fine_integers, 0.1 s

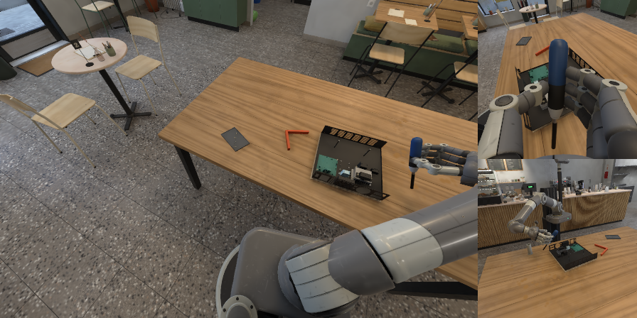R 538 -422 212, 47 78 -41, 80 -57 -17, 25, tips 0 -26 176, 30 22 177, 0 23 177, -30 23 178. Base. Head 12 56. Camera 10 171 788, 55 12 -83, 21 -98 0
53775,-42162,21153,-20268,-9109,-11778,2545,0,-2597,17559,3034,2155,17716,0,2278,17742,-3034,2275,17782,0,0,0,2093,9771

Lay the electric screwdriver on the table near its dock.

52256,-45155,17524,-22916,-9195,-9452,1071,0,-244,16639,3034,975,17247,0,879,17243,-3034,901,17292,-2,-1,0,2091,9771
